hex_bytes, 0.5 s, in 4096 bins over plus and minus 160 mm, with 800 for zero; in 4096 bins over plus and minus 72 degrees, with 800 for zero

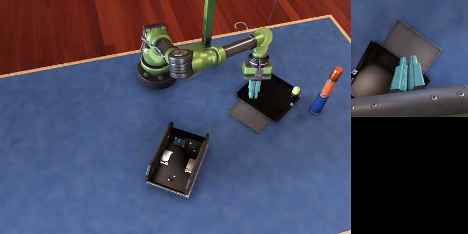R 286 985 790, 0 95 -33, -100 0 -2, 6. Camera 1086, 0 82 57, 100 0 0

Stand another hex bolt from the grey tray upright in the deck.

7A38697735C698EC60F5D
